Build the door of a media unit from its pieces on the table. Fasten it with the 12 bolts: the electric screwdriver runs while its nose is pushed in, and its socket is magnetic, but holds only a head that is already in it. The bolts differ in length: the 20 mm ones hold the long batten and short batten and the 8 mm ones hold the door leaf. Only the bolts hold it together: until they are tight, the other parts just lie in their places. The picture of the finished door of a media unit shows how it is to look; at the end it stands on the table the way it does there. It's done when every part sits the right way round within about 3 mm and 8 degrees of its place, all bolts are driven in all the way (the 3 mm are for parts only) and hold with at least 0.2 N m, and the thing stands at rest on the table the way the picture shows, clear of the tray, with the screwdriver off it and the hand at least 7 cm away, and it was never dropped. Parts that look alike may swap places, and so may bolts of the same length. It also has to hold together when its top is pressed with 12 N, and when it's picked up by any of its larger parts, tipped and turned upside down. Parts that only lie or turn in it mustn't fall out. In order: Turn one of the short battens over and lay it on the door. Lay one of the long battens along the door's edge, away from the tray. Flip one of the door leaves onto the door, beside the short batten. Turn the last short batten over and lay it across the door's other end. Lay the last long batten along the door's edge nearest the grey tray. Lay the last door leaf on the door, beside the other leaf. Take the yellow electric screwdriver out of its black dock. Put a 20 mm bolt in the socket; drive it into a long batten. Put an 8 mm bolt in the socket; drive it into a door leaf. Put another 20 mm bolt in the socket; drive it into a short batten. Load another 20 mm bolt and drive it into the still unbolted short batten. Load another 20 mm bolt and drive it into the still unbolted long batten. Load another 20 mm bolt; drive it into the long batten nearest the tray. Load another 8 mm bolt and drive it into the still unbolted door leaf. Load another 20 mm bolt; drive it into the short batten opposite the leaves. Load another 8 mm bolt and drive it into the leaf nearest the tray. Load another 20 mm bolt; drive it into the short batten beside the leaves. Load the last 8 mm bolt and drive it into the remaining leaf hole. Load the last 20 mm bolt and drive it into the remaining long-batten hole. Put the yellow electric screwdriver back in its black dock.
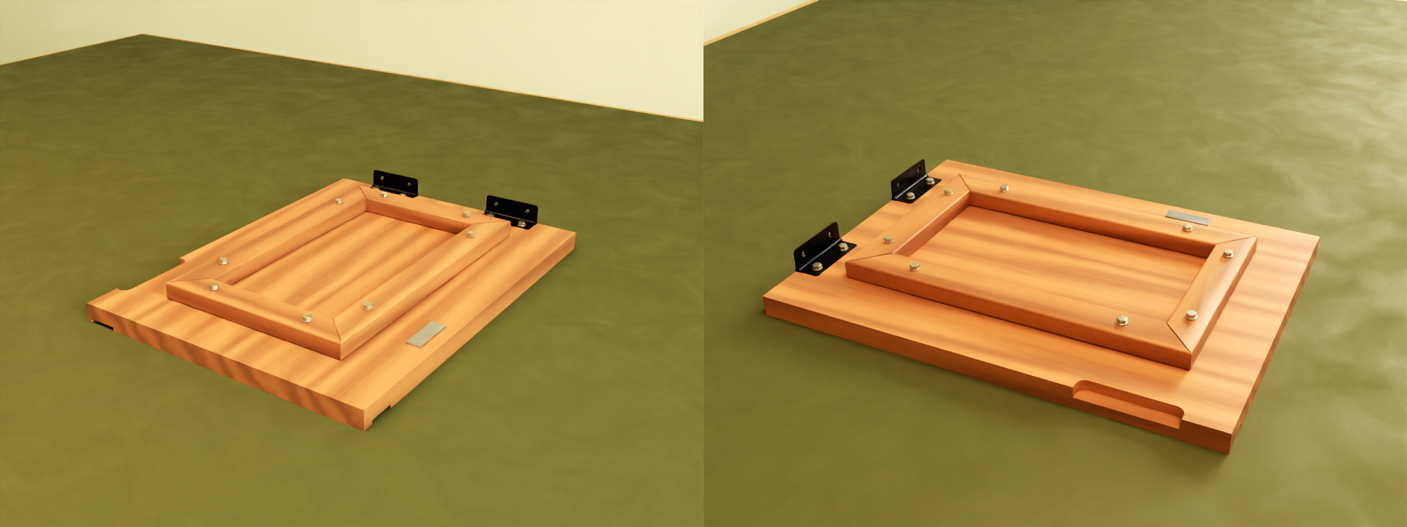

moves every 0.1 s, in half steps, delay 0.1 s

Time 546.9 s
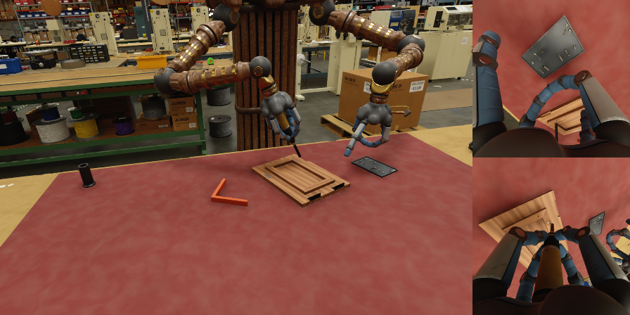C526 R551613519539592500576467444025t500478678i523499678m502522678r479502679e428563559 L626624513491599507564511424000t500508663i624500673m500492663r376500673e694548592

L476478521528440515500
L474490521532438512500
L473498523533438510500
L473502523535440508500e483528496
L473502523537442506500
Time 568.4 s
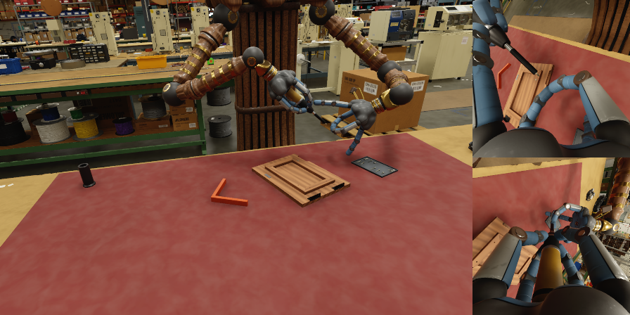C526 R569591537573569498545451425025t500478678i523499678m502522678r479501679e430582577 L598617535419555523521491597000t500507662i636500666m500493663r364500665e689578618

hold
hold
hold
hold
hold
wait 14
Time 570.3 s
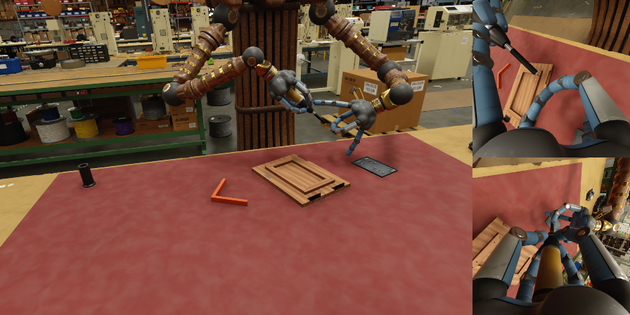C526 R569591537573569498545451425025t500478678i523499678m502522678r479501679e430582577 L598617535419555523521491597000t500507662i636500666m500493663r364500665e689578618

hold
hold
hold
hold
hold
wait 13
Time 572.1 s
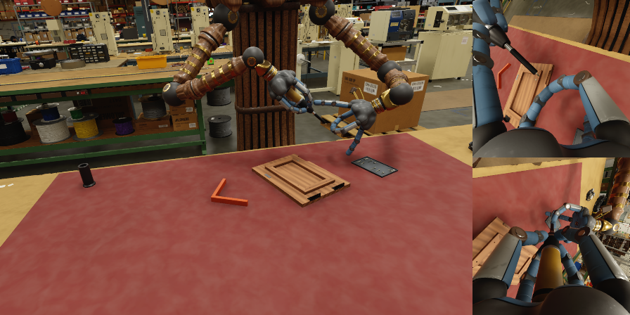C526 R569591537573569498545451425025t500478678i523499678m502522678r479501679e430582577 L598617535419555523521491597000t500507662i636500666m500493663r364500665e689578618

hold
hold
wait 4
R496498502 L500498502i501500499m500501499r499500500
R488498503 L506496501t500501500i503500497m500499499r497500498
R476496505 L512496501t500502500i507500494m500497500r493500495
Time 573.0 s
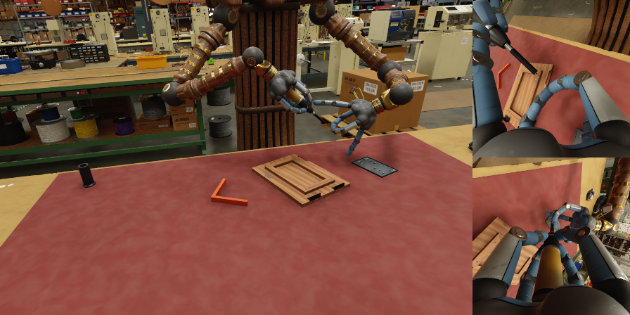C526 R569591537573569498545451425025t500478678i523499678m502522678r479501679e429582577 L598617535419555523521491597000t500507662i636500665m500493663r363500665e689578618

R460496505m499465477 L520494500t500507500i509500493m500493500r492500493e509488495
R448498502 L528494499496504498500
R449502494500498504500 L534494494486510498500i504500497
R461504480499496510500 L533498490477516497500
R487508461498496518500e501454439 L529504486465524496500r497500497
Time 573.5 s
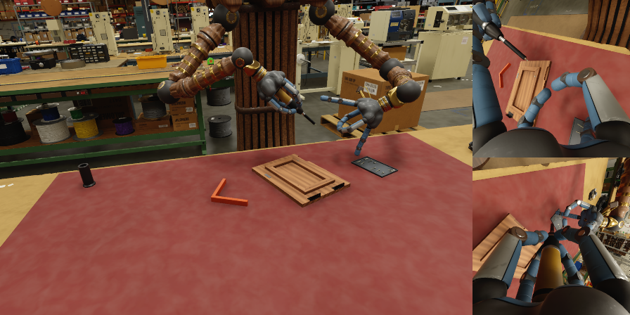C526 R558591536571570498546451426025t500478678i523499678m502522678r479501679e422580584 L605616533421557522526498597008t500514662i646500657m500486662r358500662e691575618

R511512442499496524500 L524508483457534495500
R530514432499494526500 L522510483455538493500r497500497
R541512426497494527500 L520510483453540494500r497500497e506482479
R547512424495494529500 L516510484451542494500r497500497
R551514419496494531500e589424385 L516512482451546492500r497500497
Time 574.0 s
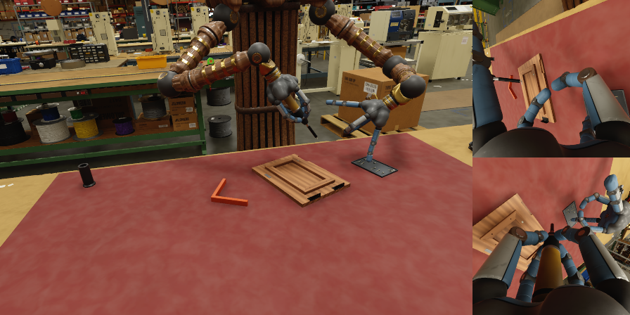C526 R563596519554584501560462429025t500478678i523499678m502522678r479502679e430566560 L612620528431570521557533576008t500514662i646500657m500486662r361500663e693571614

R552516417496492533500 L518512482451550492500r497500497
R552518415496492533500 L518512482453552492500e503478475
R552520415498492532500 L518512482454552489500r495500496
R552518415498492531500e625436435 L518512480456554489500
R551516419498492531500 L516512480458556489500
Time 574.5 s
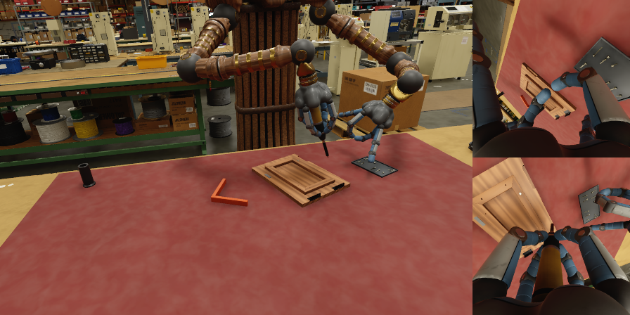C526 R577602495526596504574483436025t500478678i523499678m502522678r479502679e459547534 L618624522447583517584550520008t500514662i646500657m500486662r362500664e694567609

R549516420496494531500 L516512480462558488500r495500496e501474472
R544520428497494529500 L518512480464560486500r495500496
R537524439497494523500m498465477 L518514480466560486500
R525528457496496517500 L518512480468560486500e500472470
R513526472497498510500 L516510480470562485500
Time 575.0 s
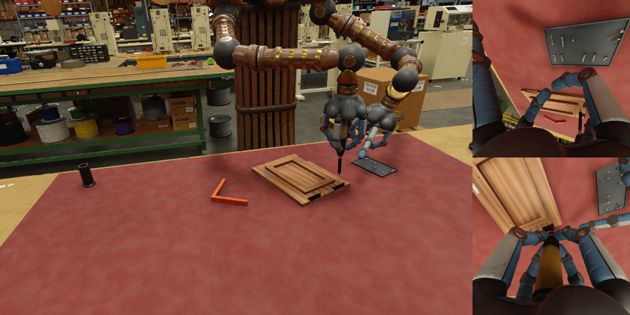C526 R590610475500600505581503441025t500478678i523499678m502522678r479502679e499534524 L624629515466593511579535450008t500514662i646500657m500486662r356500659e695559601

R503520488497498506500 L514508480474564485500r498500498
R496514497e516500502 L514510480476564485500
R496508500 L516510480478564483500
R496500502 L518512480482566482500r497500497e494464464
L518516482484564482500
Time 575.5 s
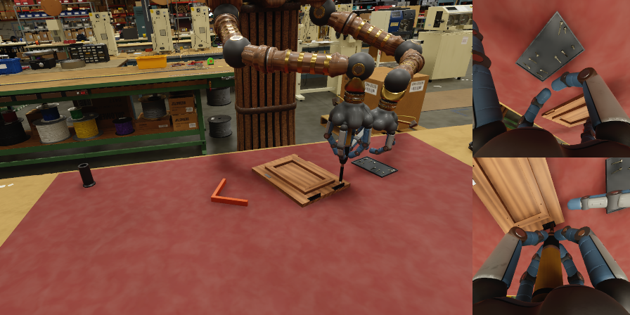C526 R590614473497600504581505442025t500478678i523499678m502522678r479502678e503534525 L629632510484598506541512410008t500514662i646500657m500486662r356500660e694553596

L514520482486560484500
L512522486490548485500
L509520491493536489500
L505516495495524493500
L502514498498512496500
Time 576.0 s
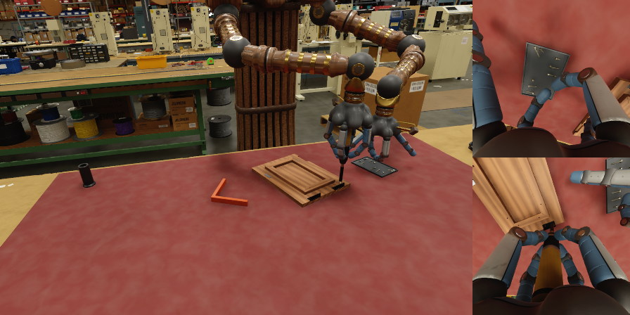C526 R590614473497600504581505442025t500478678i523499678m502522678r479502678e503534525 L634639505499600501495501400008t500514662i646500657m500486662r356500660e693547589

L500506500498504498500
hold
L496498502
hold
hold
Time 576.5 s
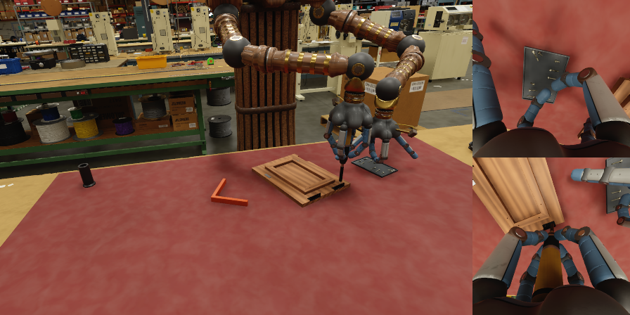C526 R590614473497600504581505442025t500478678i523499678m502522678r479502678e503534525 L634640505499600500493500400008t500514662i646500657m500486662r356500660e693547589

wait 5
Rm497465476
hold
hold
hold
hold
Rr539497472
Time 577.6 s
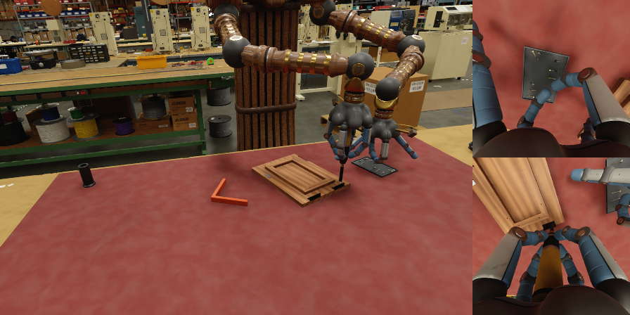C526 R590614473497600504581505442025t500478678i523499678m502522678r479502679e503534525 L634640505499600500493500400008t500514662i646500657m500486662r356500660e693547589

hold
hold
hold
hold
hold
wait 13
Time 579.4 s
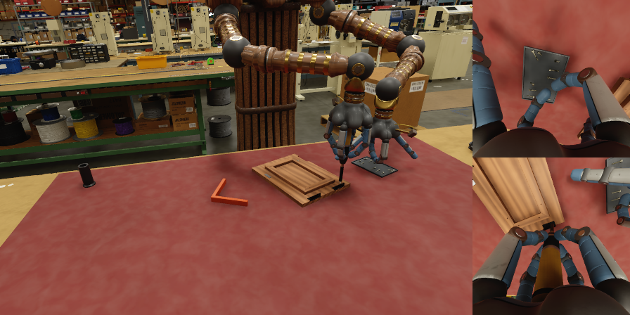C526 R590614473497600504581505442025t500478678i523499678m502522678r479501679e503534525 L634640505499600500493500400008t500514662i646500657m500486662r356500660e693547589

hold
hold
hold
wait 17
R498498502
R498500502
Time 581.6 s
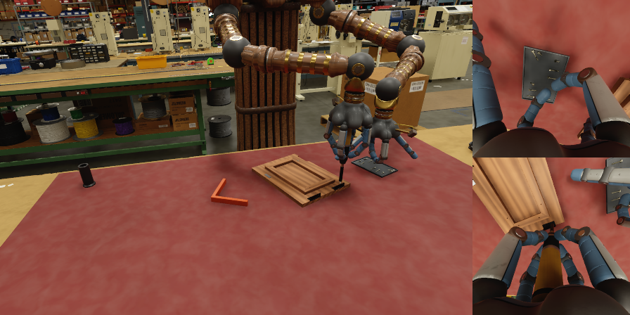C526 R590614473497600504581505442025t500478678i523499678m502522678r479501679e503534525 L634640505499600500493500400008t500514662i646500657m500486662r356500660e693547589

R498502502
R498504500
R498502500
hold
R496496502500500498500
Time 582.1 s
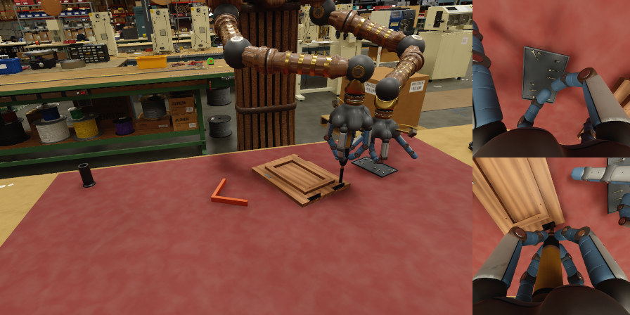C526 R590616473497600504581505442025t500478678i523499678m502522678r479501679e503535525 L634640505499600500493500400008t500514662i646500657m500486662r356500660e693547589

hold
hold
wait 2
R498496502
R498498502
R498500502
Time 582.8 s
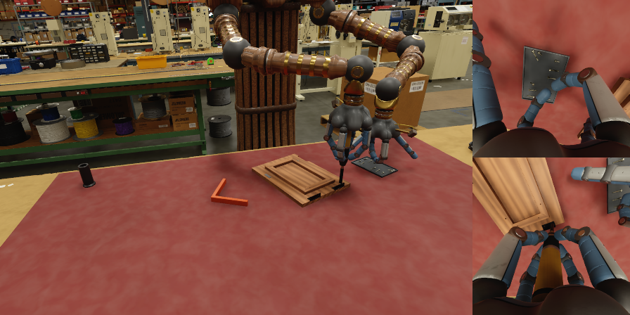C526 R590616473497600504581504442025t500478678i523499678m502522678r479501679e503535525 L634640505499600500493500400008t500514662i646500657m500486662r356500660e693547589

R496502502
hold
R498498502
R498498500
R498500500
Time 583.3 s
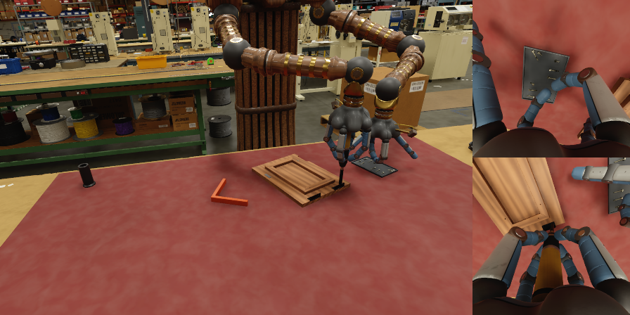C526 R590617473497600504581504442025t500478678i523499678m502522678r479501679e503535525 L634640505499600500493500400008t500514662i646500657m500486662r356500660e693547589

hold
hold
hold
hold
hold
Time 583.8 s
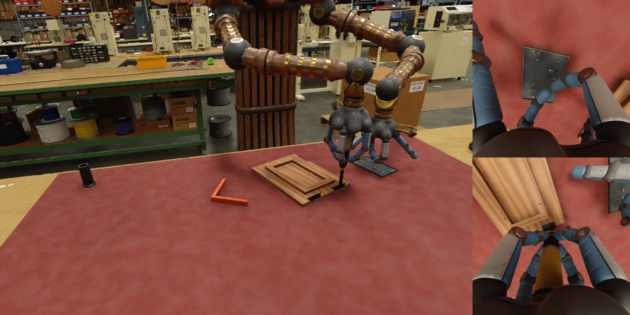C526 R590617472497600504581504442025t500478678i523499678m502522678r479501679e503536525 L634640505499600500493500400008t500514662i646500657m500486662r356500660e693547589

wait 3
R498498504
R496502502
R496504502
R496506502
R498510502
R498510502
R496510502m498465477
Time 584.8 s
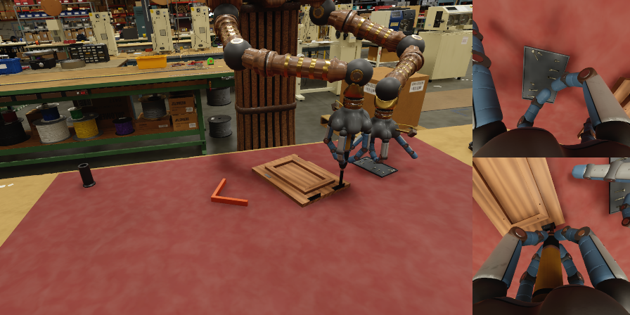C526 R590618473498600504581504442025t500478678i523499678m502522678r479501678e503536525 L634640505499600500493500400008t500514662i646500657m500486662r356500660e692547589

hold
hold
R497510504
hold
R497512504
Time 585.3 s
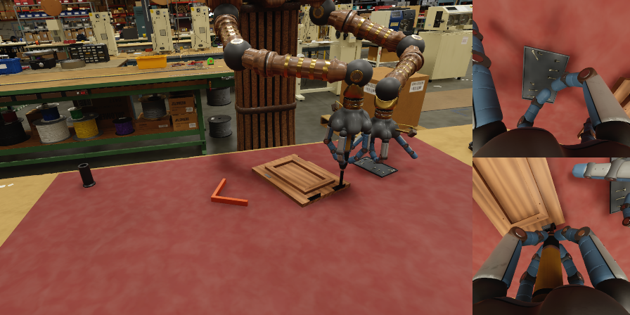C526 R590619472498600503581504442025t500478678i523499678m502522678r479501678e503537525 L634640505499600500493500400008t500514662i646500657m500486662r356500660e692547589

hold
R497514504
hold
R497518504t500527483i463501475m498463474r538498473
hold
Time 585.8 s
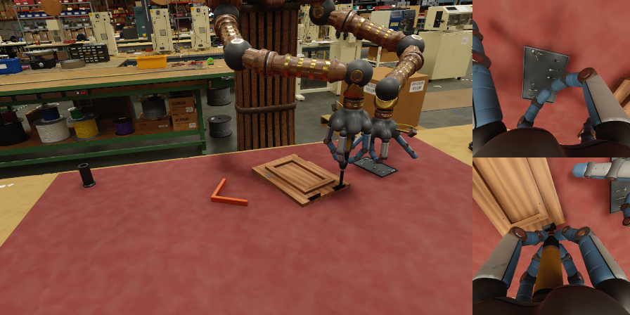C526 R590619472498600503581504442025t500478678i523499678m502522678r479502678e504537526 L634640505499600500493500400008t500514662i646500657m500486662r356500660e692547589

R497518504
hold
hold
R495520505
hold
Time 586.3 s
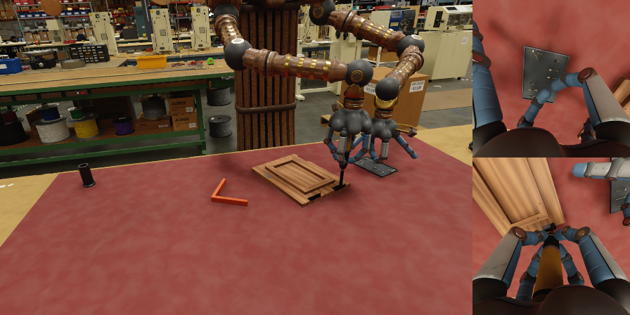C526 R590619472497600503581504442025t500477678i523499678m502522678r479502678e504537526 L634640505499600500493500400008t500514662i646500657m500486662r356500660e692547589

hold
hold
hold
hold
hold
